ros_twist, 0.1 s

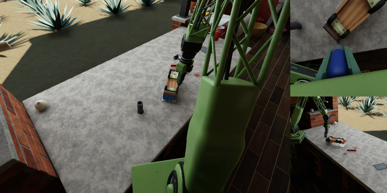R 599 -121 197, -6 5 -100, 61 -79 -8, 33. Base. Head -8 48. Camera 18 184 739, 66 -9 -74, -14 -99 0

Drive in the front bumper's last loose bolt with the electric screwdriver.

twist: {linear: {x: 0.020, y: -0.034, z: 0.001}, angular: {x: 0.28, y: 0.20, z: 0.01}}
gripper: {position: 0.000}
cmd_vel: {linear: {x: 0.000, y: 0.000}, angular: {z: 0.00}}
head: {pan: 0.00, tilt: 0.00}
